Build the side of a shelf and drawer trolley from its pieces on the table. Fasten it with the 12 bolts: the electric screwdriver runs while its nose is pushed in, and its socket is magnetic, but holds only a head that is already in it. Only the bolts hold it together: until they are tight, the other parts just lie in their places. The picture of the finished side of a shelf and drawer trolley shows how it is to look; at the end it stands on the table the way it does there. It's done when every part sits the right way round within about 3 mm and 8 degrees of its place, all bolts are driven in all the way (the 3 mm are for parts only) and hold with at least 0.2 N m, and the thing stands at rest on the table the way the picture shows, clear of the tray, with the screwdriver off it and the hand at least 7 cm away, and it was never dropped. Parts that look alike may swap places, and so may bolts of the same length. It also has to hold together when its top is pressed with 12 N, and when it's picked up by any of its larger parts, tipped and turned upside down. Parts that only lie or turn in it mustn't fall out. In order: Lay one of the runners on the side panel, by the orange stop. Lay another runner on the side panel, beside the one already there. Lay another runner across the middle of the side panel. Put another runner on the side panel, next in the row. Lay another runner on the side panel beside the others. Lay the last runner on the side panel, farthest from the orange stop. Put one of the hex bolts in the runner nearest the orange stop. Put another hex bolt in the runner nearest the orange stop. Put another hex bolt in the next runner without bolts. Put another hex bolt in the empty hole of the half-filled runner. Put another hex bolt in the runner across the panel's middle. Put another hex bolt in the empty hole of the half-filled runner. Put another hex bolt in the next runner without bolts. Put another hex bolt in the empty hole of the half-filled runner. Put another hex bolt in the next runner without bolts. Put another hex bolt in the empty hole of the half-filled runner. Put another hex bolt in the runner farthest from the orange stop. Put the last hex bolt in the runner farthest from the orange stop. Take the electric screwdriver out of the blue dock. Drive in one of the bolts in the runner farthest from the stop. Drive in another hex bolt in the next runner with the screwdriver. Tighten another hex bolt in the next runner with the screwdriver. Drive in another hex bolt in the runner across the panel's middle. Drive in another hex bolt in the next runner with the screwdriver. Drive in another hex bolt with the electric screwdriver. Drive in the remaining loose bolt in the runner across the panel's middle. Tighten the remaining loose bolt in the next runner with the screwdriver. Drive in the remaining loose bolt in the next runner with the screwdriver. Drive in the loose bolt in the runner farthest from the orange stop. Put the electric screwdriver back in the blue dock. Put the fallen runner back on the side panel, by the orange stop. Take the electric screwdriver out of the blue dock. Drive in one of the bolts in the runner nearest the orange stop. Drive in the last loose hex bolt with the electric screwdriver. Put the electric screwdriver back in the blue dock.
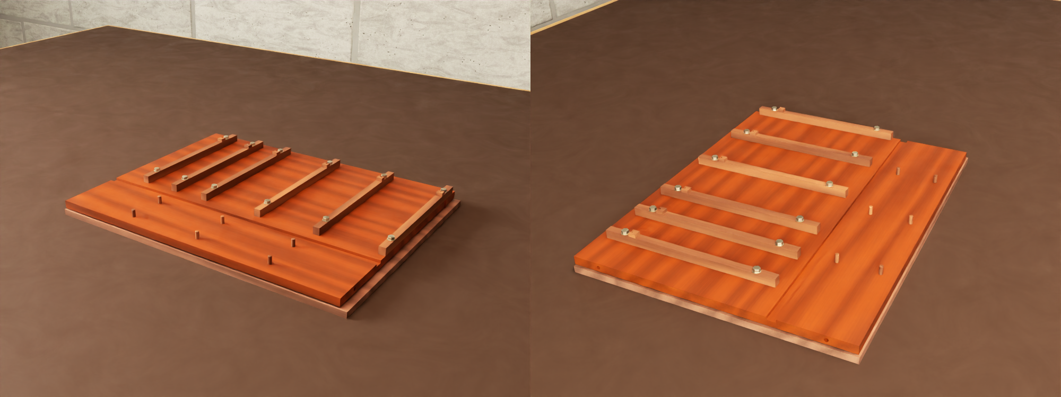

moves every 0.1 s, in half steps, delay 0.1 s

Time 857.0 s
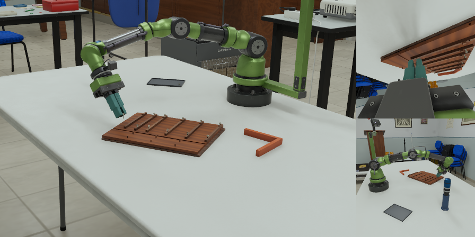C519 R458639644545580459568500574006e501577699

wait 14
R503504497
R510514492
R515518490499500502500
R515516492
R510510494
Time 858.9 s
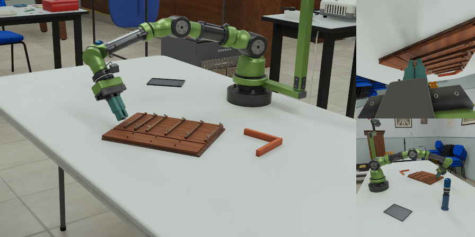C519 R459641643544580459568500574006e502575699

R505504497
hold
hold
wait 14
R500504500
R499508502
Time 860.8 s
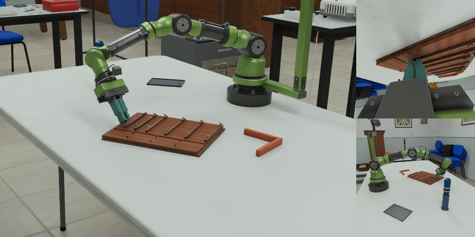C519 R461642642544580459568500574006e502574699

R499508502
hold
hold
hold
hold
hold
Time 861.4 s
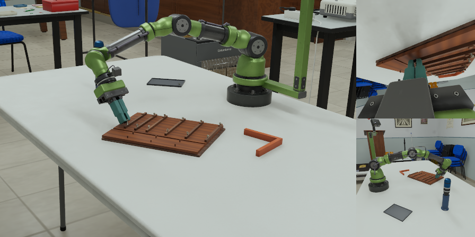C519 R461643642544580459568500574006e502574699

hold
hold
hold
hold
hold
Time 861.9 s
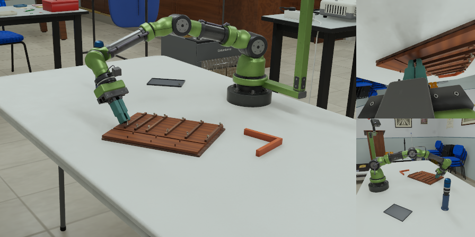C519 R461643642544580459568500574006e502574699

hold
hold
hold
hold
hold
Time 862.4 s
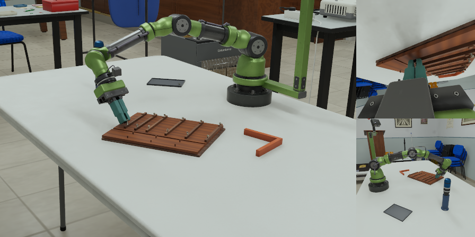C519 R461643642544580459568500574006e502574699

hold
hold
R500502500
R500500500
R499498502
hold
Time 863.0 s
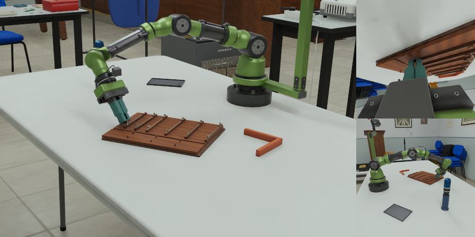C519 R461643642544580459568500574006e502574699

R498500499
hold
R498504499
R499506498
hold
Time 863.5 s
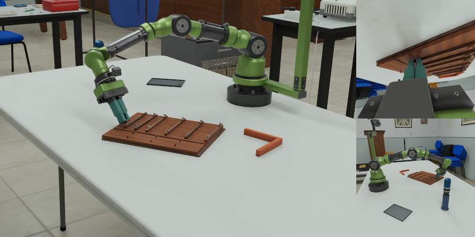C519 R460643642544580459568500574006e502575699

hold
hold
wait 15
R500502500503502503500
R501502502507502506500
R502502501507500506500
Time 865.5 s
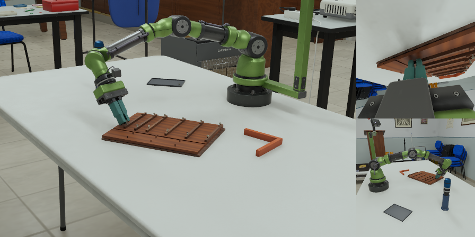C519 R460644642543581460568500573006e502575698

R500502500505498505500
hold
R500500500500500500515
R500500500500502500506
hold
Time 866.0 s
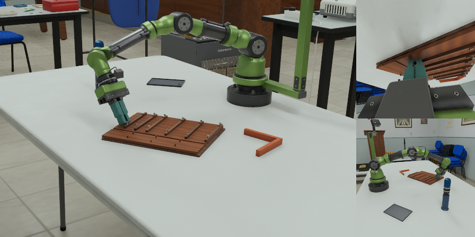C519 R461644642540584463568500574006e503572697

R500498500500500500500
hold
R500500500
hold
hold
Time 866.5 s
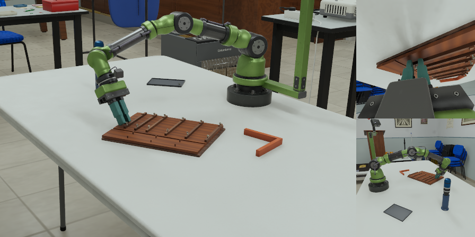C519 R461644642540584463568500573012e503572697

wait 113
R500492500
R501482498
R501474498
R501470502
R494472521503502503500
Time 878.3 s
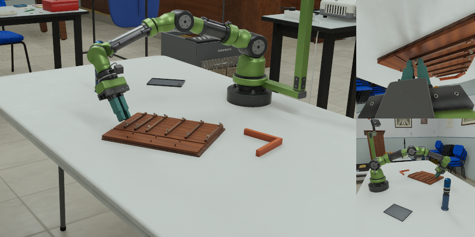C519 R461640642540584462568500573012e504570698

R481476545506506508500
R475484570509512511500
R476494589513514512500
R477500599517514515500e516446540
R480500604519516515504
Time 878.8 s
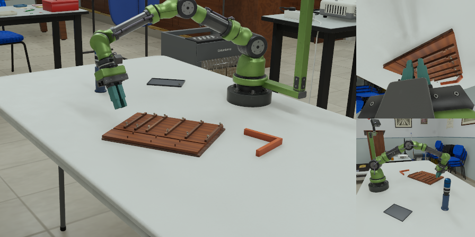C519 R455636659529590467574501567012e507559703

R485500606519516514500
R489502607519516514500
R494504604519516514500
R498504605519516514505
R503502609522516512500
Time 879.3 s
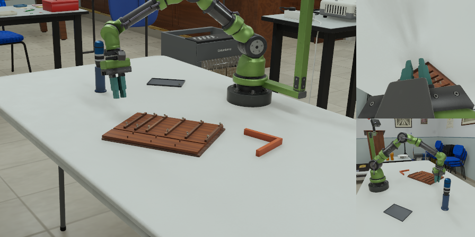C519 R452636691510598481585501553017e515544713

R509498612522516512500
R515498610522518510500
R520500609522518510500
R525500606524518511503
R529500605525518509500
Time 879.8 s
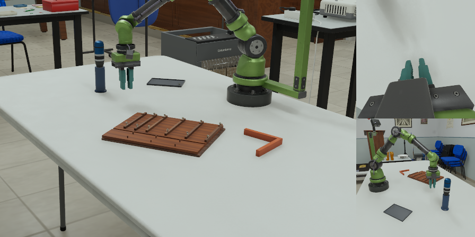C519 R456636718499600499592501540020e521537717

R534500603526518509496
R539498600527520507500
R545496593527520507500
R550496589527520507506
R557498586529520506500
